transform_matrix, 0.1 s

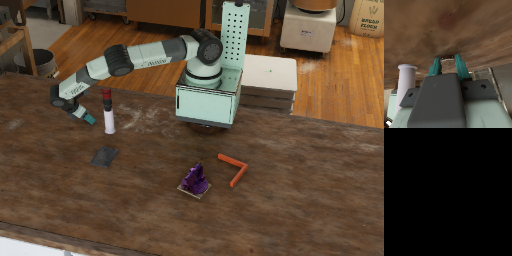R 142 -519 18, -51 29 -81, -49 -87 1, 37. Camera 1693 292 1228, -79 -17 -59, -23 97 3
matrix: 0.702 -0.493 -0.514 0.142 -0.401 -0.870 0.286 -0.519 -0.589 0.005 -0.808 0.018; gripper: 0.037

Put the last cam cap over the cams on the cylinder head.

gripper: 0.000
